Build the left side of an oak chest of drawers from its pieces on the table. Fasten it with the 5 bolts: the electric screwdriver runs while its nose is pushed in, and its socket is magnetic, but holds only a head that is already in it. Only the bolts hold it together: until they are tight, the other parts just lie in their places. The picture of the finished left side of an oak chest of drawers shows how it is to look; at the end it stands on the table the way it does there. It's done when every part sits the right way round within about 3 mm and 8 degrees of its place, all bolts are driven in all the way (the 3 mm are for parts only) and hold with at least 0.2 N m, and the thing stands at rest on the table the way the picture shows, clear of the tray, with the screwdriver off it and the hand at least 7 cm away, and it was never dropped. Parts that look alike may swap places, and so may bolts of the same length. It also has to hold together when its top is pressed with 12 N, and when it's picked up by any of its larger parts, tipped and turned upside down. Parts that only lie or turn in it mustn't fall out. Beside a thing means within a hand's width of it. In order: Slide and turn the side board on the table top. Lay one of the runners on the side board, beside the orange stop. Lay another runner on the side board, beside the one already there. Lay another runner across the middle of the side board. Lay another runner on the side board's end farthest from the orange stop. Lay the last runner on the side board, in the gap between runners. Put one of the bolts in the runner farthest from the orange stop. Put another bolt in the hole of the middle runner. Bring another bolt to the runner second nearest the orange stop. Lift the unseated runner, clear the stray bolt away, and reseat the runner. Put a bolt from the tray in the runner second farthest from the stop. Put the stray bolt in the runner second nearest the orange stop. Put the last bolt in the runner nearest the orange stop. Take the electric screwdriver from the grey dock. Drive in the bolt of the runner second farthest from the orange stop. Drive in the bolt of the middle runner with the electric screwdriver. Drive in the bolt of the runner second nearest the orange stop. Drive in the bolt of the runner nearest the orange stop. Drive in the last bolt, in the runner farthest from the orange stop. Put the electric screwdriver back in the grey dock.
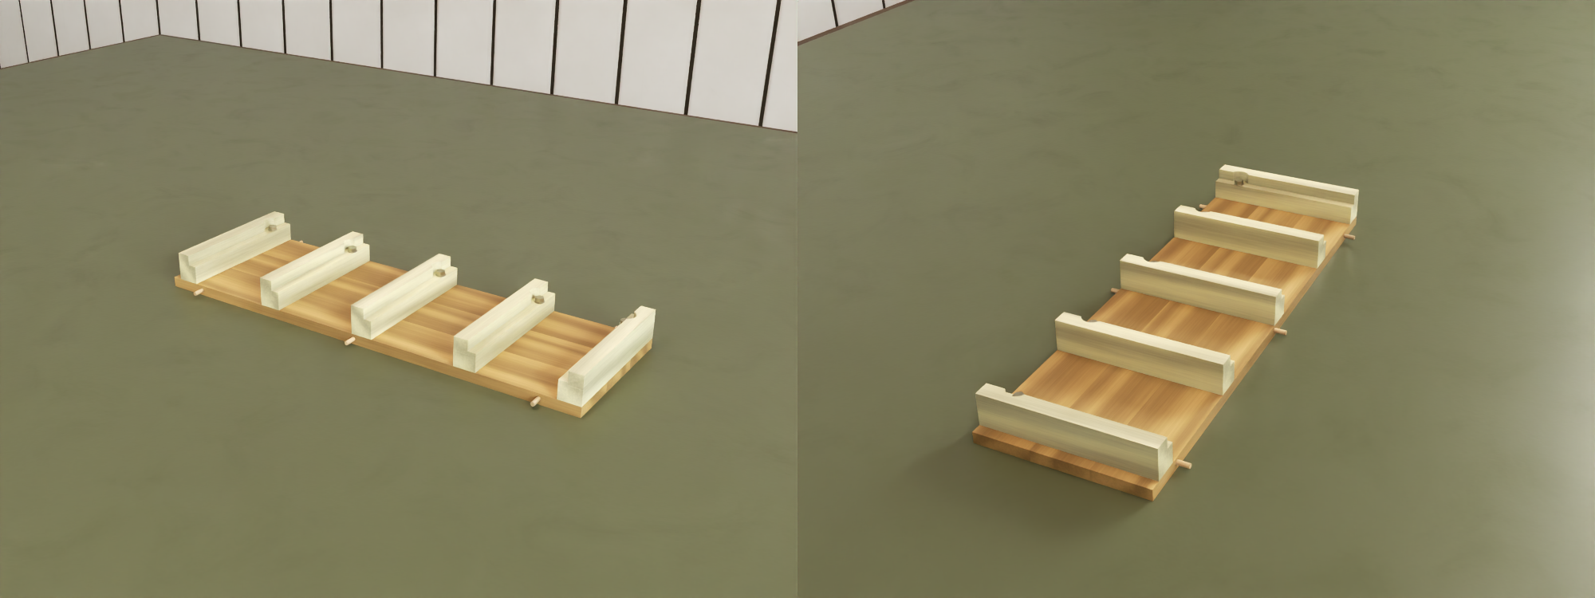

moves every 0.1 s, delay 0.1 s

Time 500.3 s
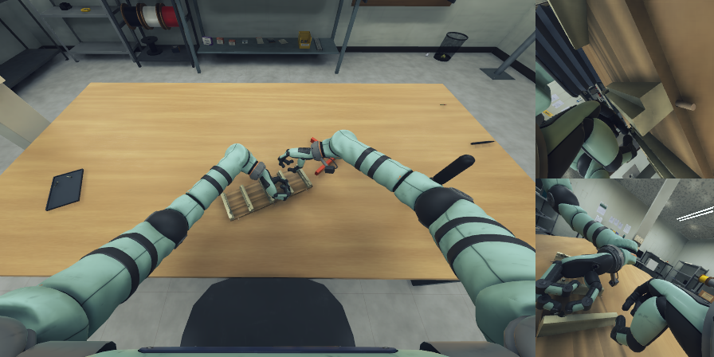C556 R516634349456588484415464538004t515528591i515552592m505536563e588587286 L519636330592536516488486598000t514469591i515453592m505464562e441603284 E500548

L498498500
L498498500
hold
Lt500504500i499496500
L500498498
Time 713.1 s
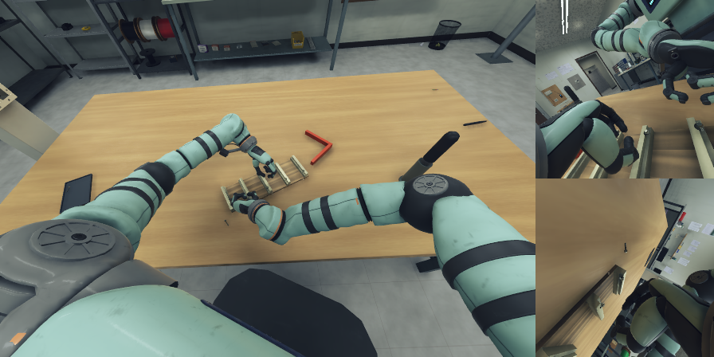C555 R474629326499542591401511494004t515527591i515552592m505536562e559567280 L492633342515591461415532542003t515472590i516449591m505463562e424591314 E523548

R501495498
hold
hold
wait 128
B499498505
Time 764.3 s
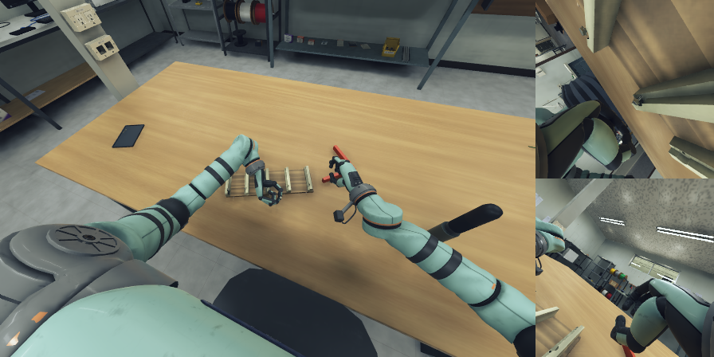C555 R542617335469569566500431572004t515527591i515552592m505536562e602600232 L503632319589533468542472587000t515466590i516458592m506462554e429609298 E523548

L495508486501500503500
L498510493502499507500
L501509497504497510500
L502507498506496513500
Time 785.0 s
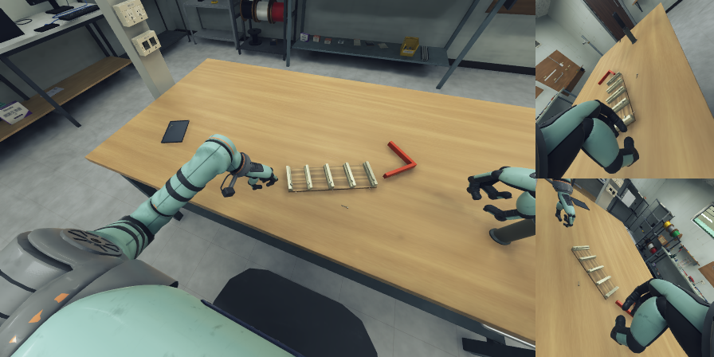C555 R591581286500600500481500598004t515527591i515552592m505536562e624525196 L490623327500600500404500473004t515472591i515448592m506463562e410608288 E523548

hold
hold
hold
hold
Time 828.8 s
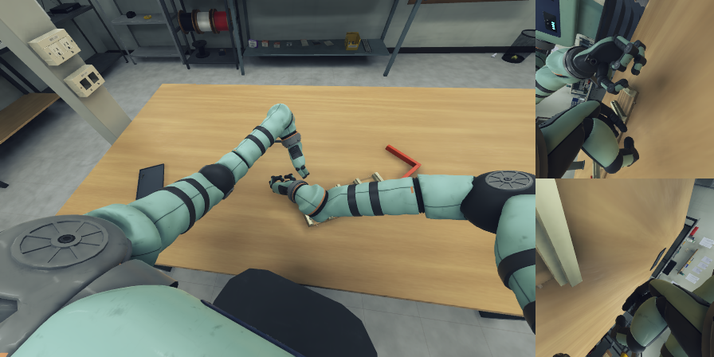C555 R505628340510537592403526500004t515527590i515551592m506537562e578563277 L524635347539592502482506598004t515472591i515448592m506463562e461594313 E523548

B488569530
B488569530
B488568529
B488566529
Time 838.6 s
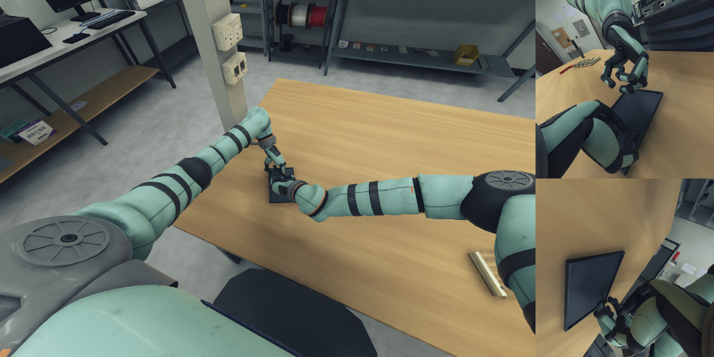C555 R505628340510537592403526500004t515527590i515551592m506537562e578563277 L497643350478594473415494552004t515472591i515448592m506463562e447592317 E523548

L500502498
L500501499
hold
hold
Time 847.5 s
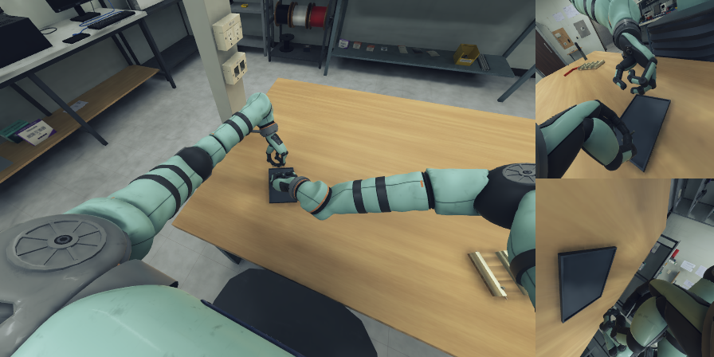C555 R506622339511539592403524502004t515527590i515551592m506537562e580559277 L499632354478594474415494552000t515467590i516457591m506462554e449586320 E523548

R517480489495507505500 L500490499m500500501
R521481487494510507500e520487492 L501492499
R525482484493512508500 L501495498
R527484483493512509500
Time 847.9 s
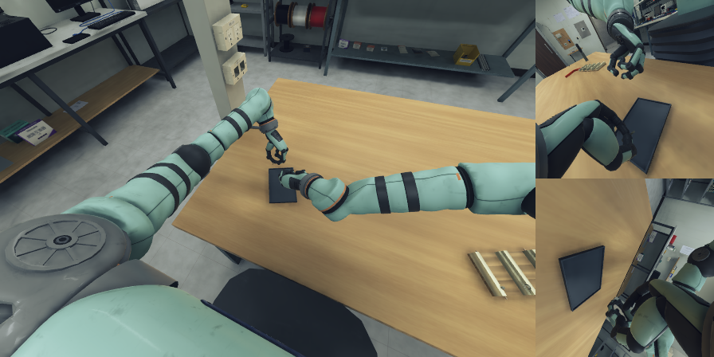C555 R515614334519548586402515513004t515527590i515551592m506537562e588553274 L499628354478594473415494552000t515467590i516457591m506462554e448585321 E523548

R528486483493513509500
R528486483492513509500e524491484
R527486484492513509500
R527486484492513509500
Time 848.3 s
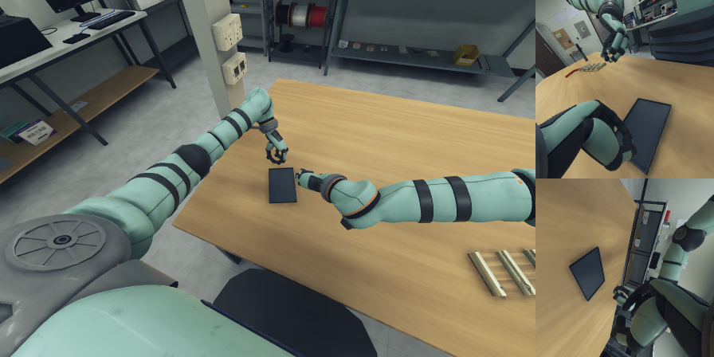C555 R527609326527560575405504531004t515527590i515551592m506537562e599549267 L499628354478594473415494552000t515467590i516457591m506462554e448584321 E523548

R527486484492513509500
R528487483492513509500e521487479
R528487483492512509500
R528487483492512509500
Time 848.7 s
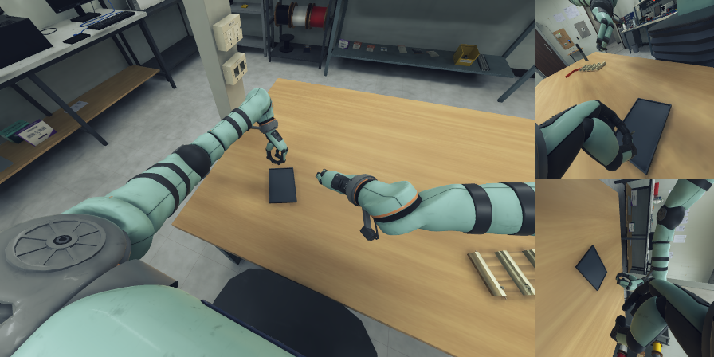C555 R539604318530573561413495549004t515527590i515551592m506537562e609544258 L499628354478594473415494552000t515467590i516457591m506462554e448585321 E523548

R528487483492513509500
R528486483492513509500
R528485484492513509500
R528485484492513509500e513480470
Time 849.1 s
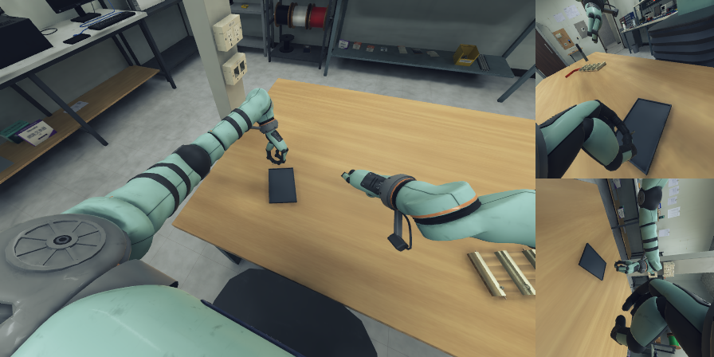C555 R553598309529585544427490567004t515527590i515551592m506537562e619537242 L499629354478594473415494552000t515467590i516457591m506462554e448585321 E523548

R528486484492513509500 Le501499502
R528486484492513509500
R528486485492513509500
R528485484492512509500
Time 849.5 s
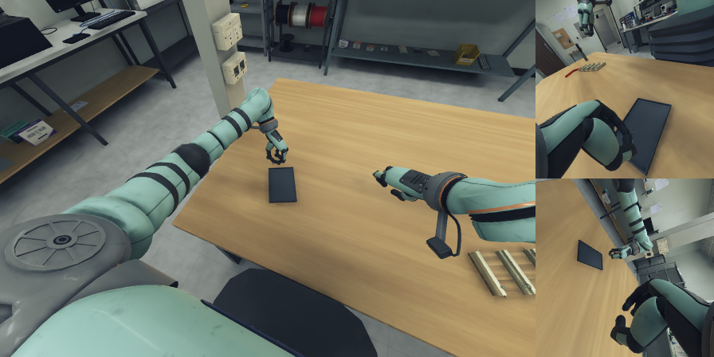C555 R564593302524592530441489580004t515527590i515551592m506537562e623530231 L499628354478594473415494552000t515467590i516457591m506462554e447584321 E523548

R528487483492512509500
R529488483492513508500
R529488483492513508500
R528488484492512509500
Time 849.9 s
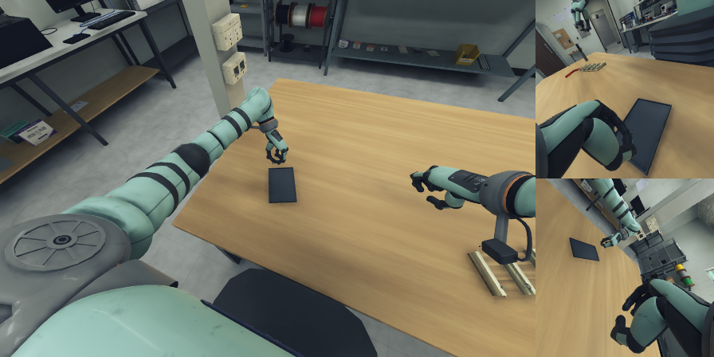C555 R578587293513598514462492592004t515527590i515551592m506537562e624523210 L499628354478594473415494552000t515467590i516457591m506462554e447584322 E523548

R527488485492511508500
R524489486493510507500
R519491489494508506500
R514493492496506504500
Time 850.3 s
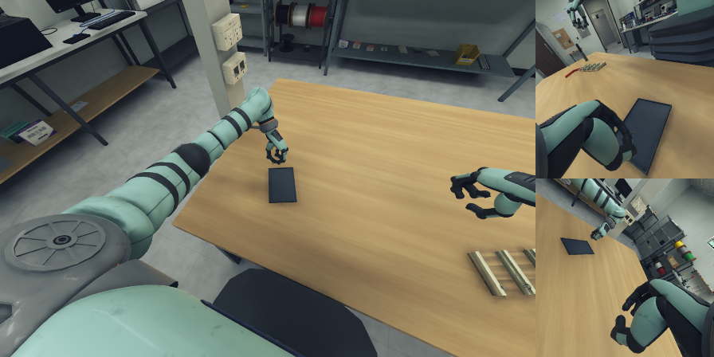C555 R587583287503600503476497597004t515527590i515551592m506537562e623522200 L499628354478594473415494552000t515467590i516457591m506462554e447584322 E523548

R508495495497504502500
R504496497498503501500
hold
R499499499500500500500
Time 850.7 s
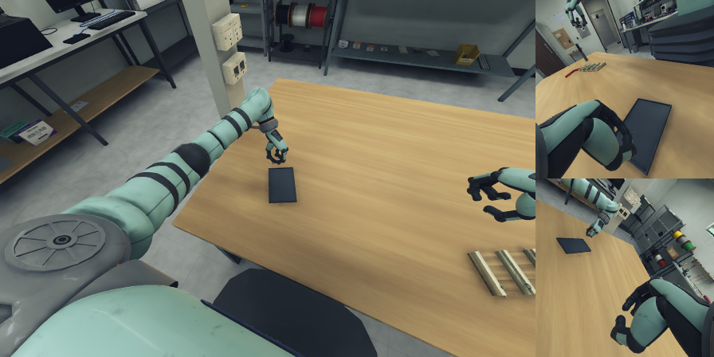C555 R591582285500600500481500598004t515527590i515551592m506537562e623522196 L499628354478594473415494552000t515467590i516457591m506462554e447584322 E523548

R499499499
Lt499497499
hold
B500499500
B500495500
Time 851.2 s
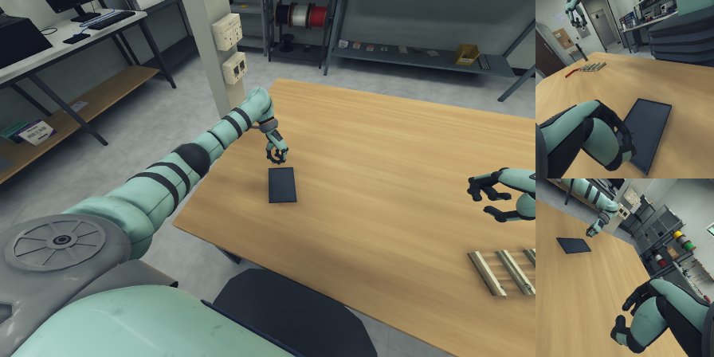C555 R591582285500600500481500598004t515527590i515551592m506537562e623522196 L499628354478594473415494552000t515467591i516457591m506462554e447584322 E523548

B500489500
Li501504498 B500483500
B500477500
B500471500
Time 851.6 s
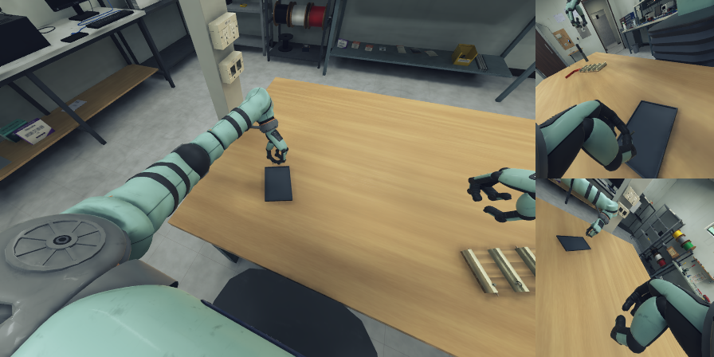C555 R591582285500600499481501598004t515527590i515551592m506537562e623522196 L499628354478594473415495552000t514467591i516457591m506462554e447584322 E523548

B500465499
B500459499
B500454500
B500449500
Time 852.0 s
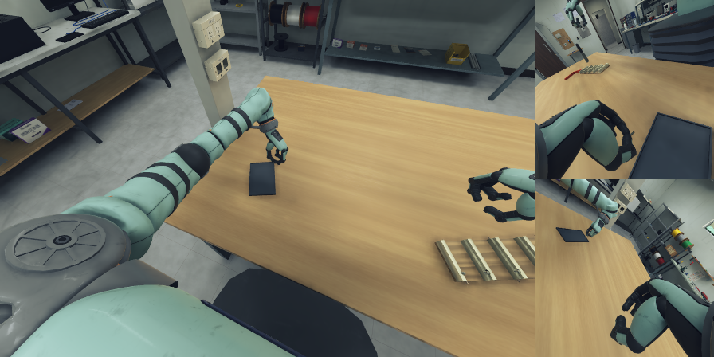C555 R591582285500600499481501598004t515527590i515551592m506537562e621522197 L499628354478594473415495552000t514468591i516457592m506462554e445584322 E523548

B500445499
B500442499
B500438499
B500435500
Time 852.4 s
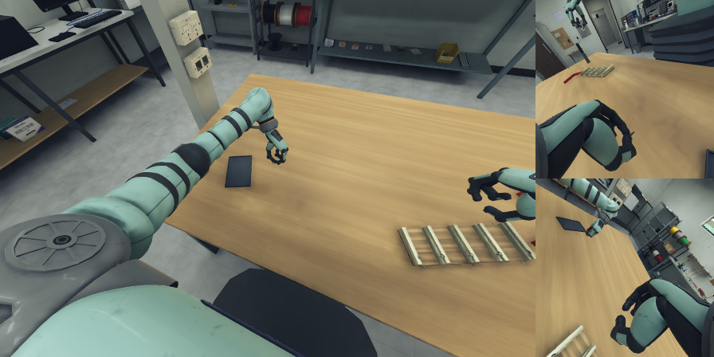C555 R591582285500600500481500598004t515527590i515551592m506537562e620522197 L499628354478594473415494552000t514468591i516457592m506462554e444584323 E523548

B500433500
Li500503498 B500430499
Lt501496498 B500430499
B500430499
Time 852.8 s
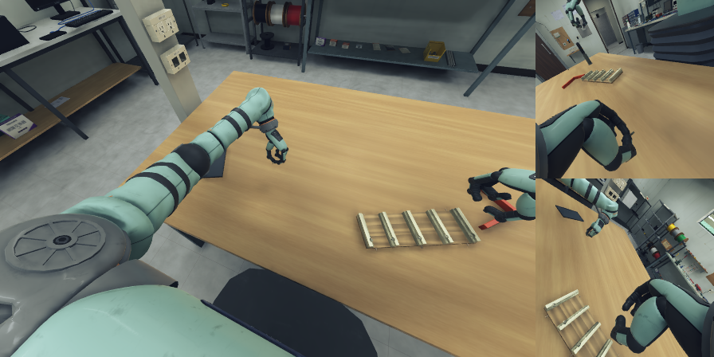C555 R591582285500600500481500598004t515527590i515551592m506537562e619522198 L499628354478594473415494552000t514468591i516457592m506462554e444584323 E523548

B500429499
B500429499
B500430500
B500432500
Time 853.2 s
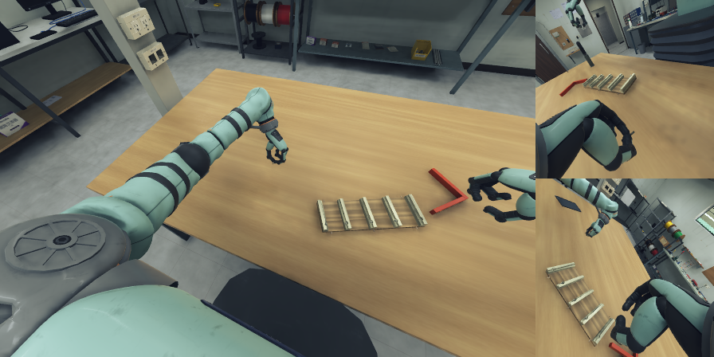C555 R591582285500600500481500598004t515527590i515551592m506537562e619522198 L499628354478594473415494552000t514467591i516457592m506462554e443584323 E523548

B500434499
B500438499
B500441499
B500444499
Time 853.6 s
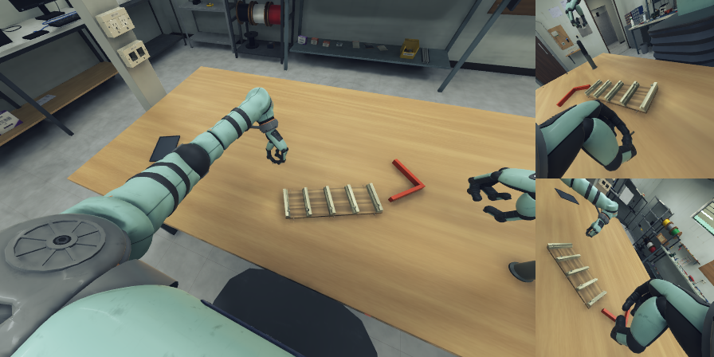C555 R591582286500600500481500598004t515527590i515551592m506537562e619522198 L498628354477594474415494552000t514467591i516457592m506462554e443584323 E523548

B500448500
B500453500
B500458500
B500463500
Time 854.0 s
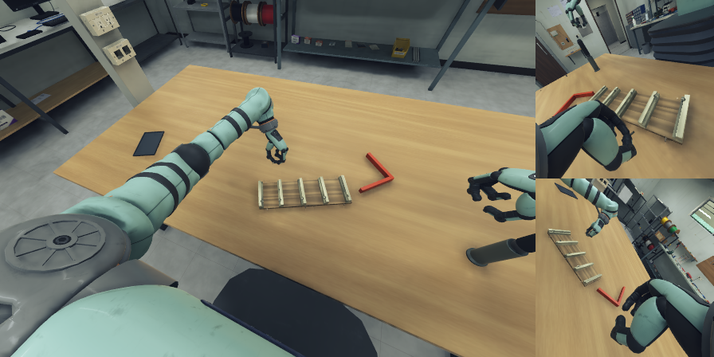C555 R591582286500600500481500598004t515527590i515551592m506537562e620522197 L498628354477594474415494552000t514467591i516457592m506462554e444584323 E523548

B500469499
B500475499
B500481500
B500488500
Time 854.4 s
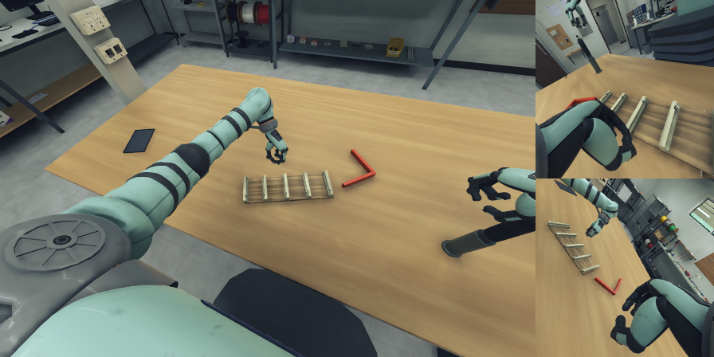C555 R590582286500600500481500598004t515527590i515551592m506537562e622522197 L498628354477594474415494552000t514467591i516457592m506462554e446584322 E523548

B500494500
hold
hold
hold
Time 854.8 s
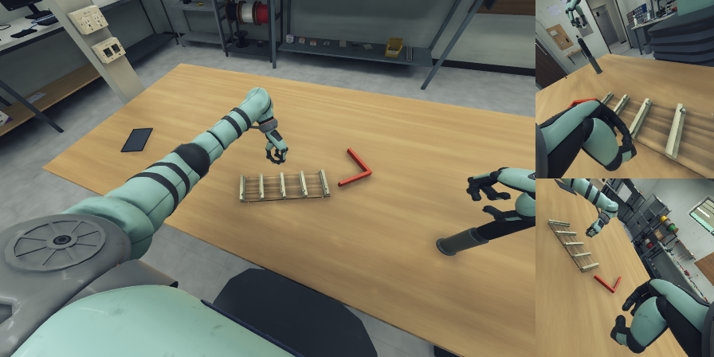C555 R591582286500600500481500598004t515527590i515551592m506537562e623522196 L498628354478594473415494552000t514467591i516457592m506462554e447584322 E523548

hold
hold
hold
hold
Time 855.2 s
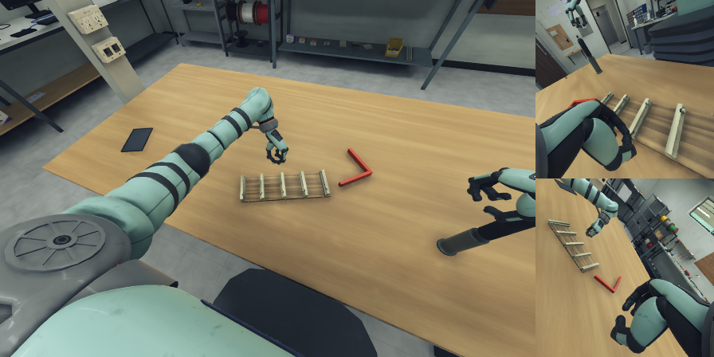C555 R591582285500600500481500598004t515527590i515551592m506537562e623522196 L499628354478594473415494552000t514467591i516457592m506462554e447584322 E523548

hold
hold
hold
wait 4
R498499500 L499498498
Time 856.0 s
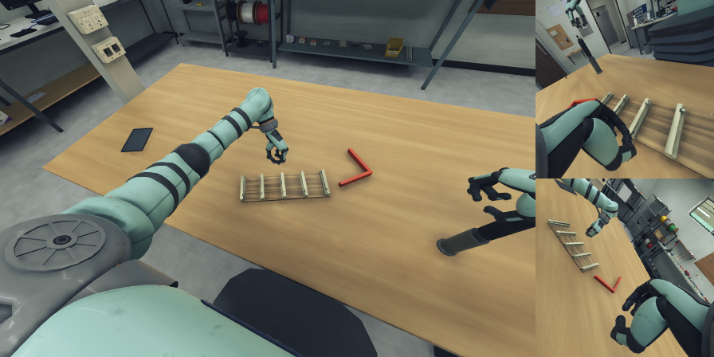C555 R591582285500600500481500598004t515527590i515551592m506537562e623522196 L499628354478594473415494552000t514467591i516457592m506462554e447584322 E523548

R497501502500499500500 L499497497
R494503506501497501500 L498496496
R491504510501496502500 L498495493
R488506515502496502500 L498493490
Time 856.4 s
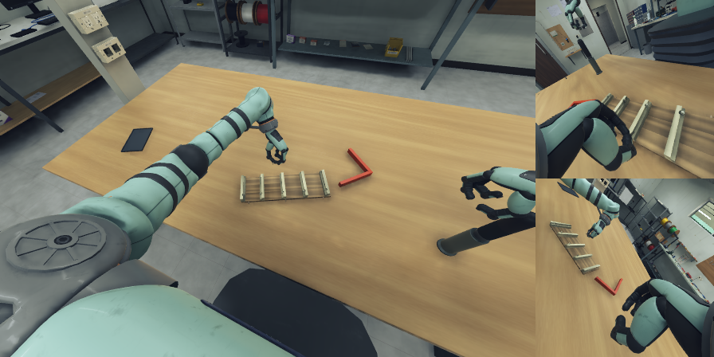C555 R589583288499600500478499598004t515527590i515551592m506537562e623522198 L499627353478594474415494552000t514467591i516457592m506462554e446584322 E523548

R485509519503494502500 L498491488
R483511522503492503500 L497491486
R482513525503492503500 L497490485
R481514526503492503500 L498491484499499500500
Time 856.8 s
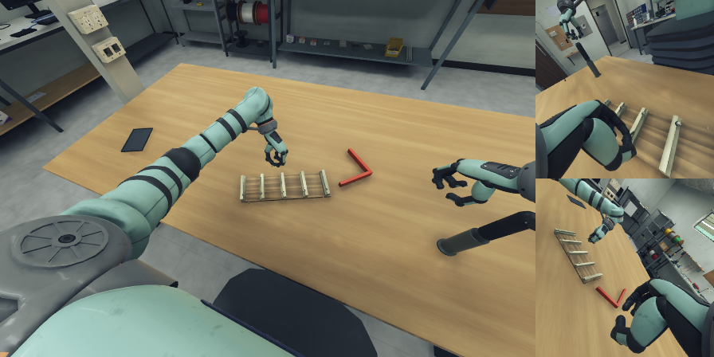C555 R582589299494600504467495594004t515527590i515551592m506537562e625525213 L498623347477594474415494552000t514467591i516457592m506462554e439586320 E523548

R481514526503492504500 L499492484
R481514526503492504500 L499494483
R480515525503492504500 L498495483
R480516524504492504500 L499496483
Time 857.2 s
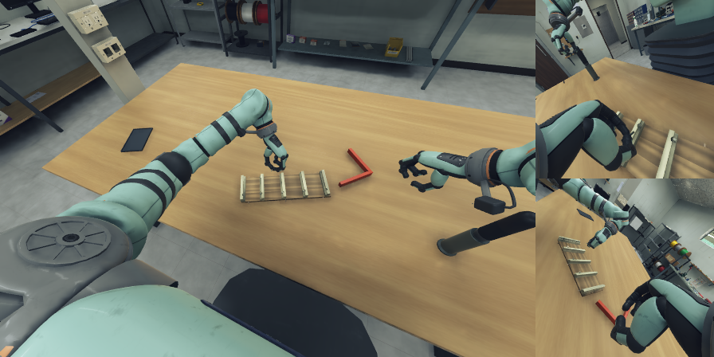C555 R575595309488599505457490590004t515527590i515551592m506537562e624529224 L497621340478594474414494551000t514467591i516457592m506462554e435588319 E523548

R480516524504491503500e492519531 L500498483
R481515524504492503500 L501498484500501499500
R482514522503493503500 L502498485501502497500
R484513519503494503500 L503500486502503496500
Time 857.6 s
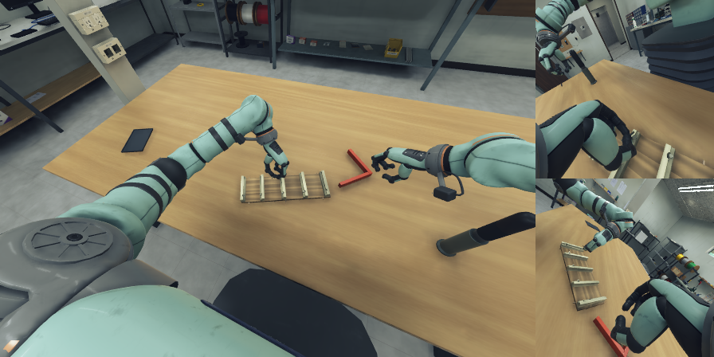C555 R566604321482598508447484583004t515527590i515551592m506537562e621538237 L498621334479594474415495552000t514467591i516457592m506462554e431590317 E523548

R487511516503495503500 L505500489502505494500
R489509513502496502500 L508499493503507492500e507512494
R490508510502496502500 L509500495505509490500
R492507508502497502500 L510500497506511488500
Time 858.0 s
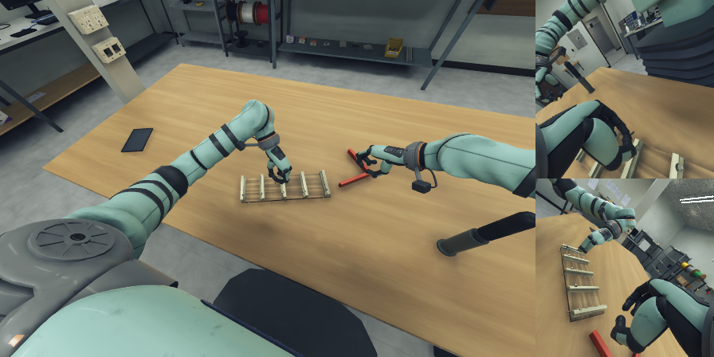C555 R561608328478597509441479578004t515527590i515551592m506537562e618547245 L501621330487597480419501559000t514467591i516457592m506462554e431594314 E523548

R494505507501498501500 L511501498506512488500
R494504506501498501500 L511502498506511488500
R494504506501498501500 L511501498507511487500
R494505506501498501500 L512501498507512487500
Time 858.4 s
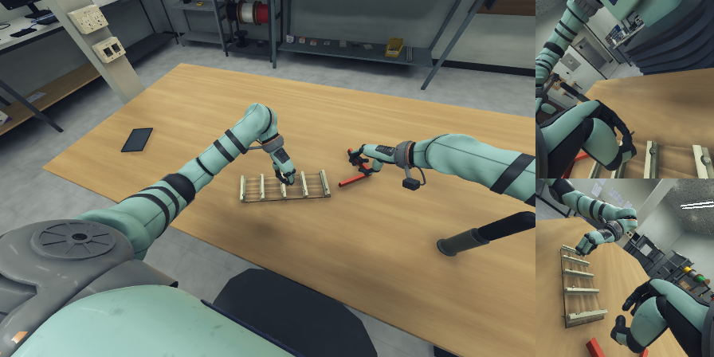C555 R558611332475596510438477575004t515527590i515551592m506537562e616554248 L506623329503599490432509573000t515467591i516457592m506462554e435599311 E523548

R493505507502497501500 L512501498506512487500
R494505507501497501500 L511501499506511487500
R495505506501498501500 L511501499507511487500
R494505506501498501500 L511501499507512488500
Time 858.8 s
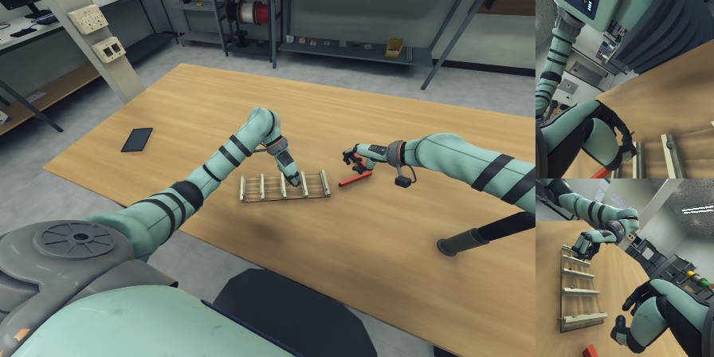C555 R555614335473596510435475572004t515527590i515551592m506537562e613559251 L512623329522597497449514585000t515467591i516457592m506462554e439603307 E523548

R494505506501498501500 L511501499507512488500
R494505506501498501500 L512501499507511487500e516508492
R494505506502498501500 L512502499507511487500
R494505507502498501500 L511502498507511487500
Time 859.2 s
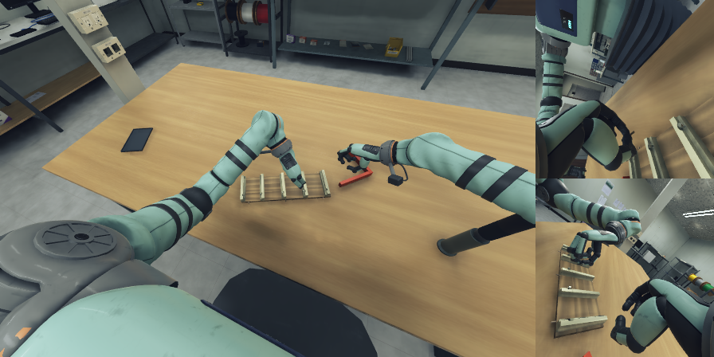C555 R553617339471595510433473569004t515527590i515551592m506537562e610564254 L518624329541591501468514594000t515467591i516457592m506462554e445606304 E523548

R493505507501497501500 L511502498506511488500
R493505507501497501500 L511502499506512488500
R493505506501498501500 L511502500507512487500
R494505506501498500500 L512501499507511487500
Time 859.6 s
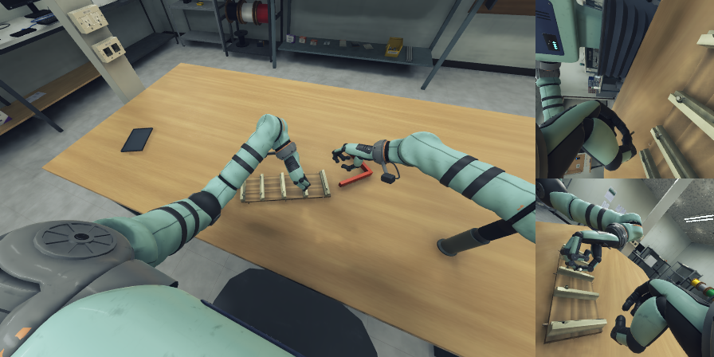C555 R550620342469595510431470566004t515527590i515551592m506537562e605569257 L524626329558581499488509599000t515467591i516457592m506462554e450607301 E523548

R493505507501498500500 L513501499507511488500e511498500
R493505508501498501500 L512502500507511487500
R494505507501498501500 L511503500507511487500e507495504
R494505506501498501500 L512503499507511488500e503492509
